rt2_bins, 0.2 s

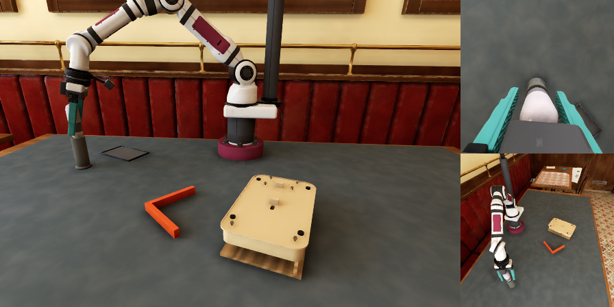R 184 -503 128, 8 -23 -97, -94 -34 0, 55. Camera 898 12 334, -93 -5 -35, -6 100 1

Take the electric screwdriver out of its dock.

0 128 128 126 128 128 128 81
